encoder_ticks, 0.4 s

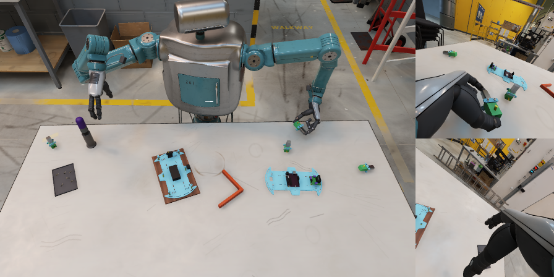R joints 86 52 -30 118 69 -115 45, 486 -291 354, 0 0 -100, 100 0 0, 96, tips 15 -12 123, 21 106 124, 4 106 125. L joints 30 108 -124 104 75 74 75, 166 512 56, 56 -64 -53, -69 -71 13, 44, tips 15 -6 124, 15 -85 126, 6 -45 63. Torso joints 230. Base. Camera 1211 270 1148, -62 -14 -77, -20 98 -1
3031,2637,1705,3387,2831,737,2558,96,15,-12,123,21,106,124,4,106,125,2387,3273,639,3233,2899,2889,2904,44,15,-6,124,15,-85,126,6,-45,63,230,0,0,2048

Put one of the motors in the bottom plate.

3030,2638,1706,3385,2831,739,2557,96,15,-12,123,21,106,124,4,106,125,2386,3275,641,3234,2899,2886,2904,29,16,-21,124,16,-70,125,6,-45,63,230,22,-118,2094
